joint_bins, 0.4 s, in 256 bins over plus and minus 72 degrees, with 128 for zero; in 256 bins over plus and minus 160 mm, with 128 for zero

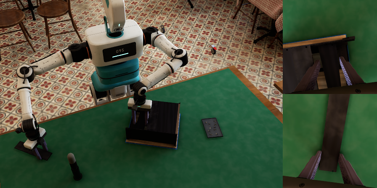R joints 92 79 -116 76 -83 67 -52, 399 -584 773, 0 0 -100, -73 68 0, 52. L joints 96 12 -103 89 -87 76 45, 468 1 870, 7 -3 -100, -51 -86 -1, 59. Torso joints 331. Base. Camera 1451 -347 2160, -66 24 -71, 36 93 -2

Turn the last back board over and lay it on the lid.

128 128 128 128 128 128 128 84 126 128 127 127 127 126 128 117 128 128 128 128
